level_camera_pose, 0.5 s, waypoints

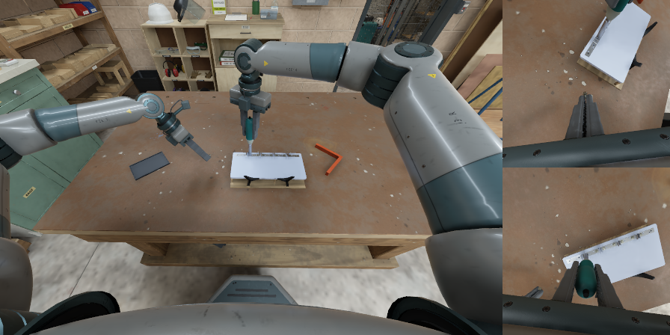R -4 421 518, -1 100 -1, 86 0 -51, 32. L -182 503 473, 49 87 0, 55 -31 -77, 3. Base. Camera 583, 0 77 64, 100 0 0
R499605380499600499586500449032 L454626368549587500555469423003 B500500500

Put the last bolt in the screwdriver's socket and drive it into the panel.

R499606380499600499586500449000 L485622364568573500506494400000
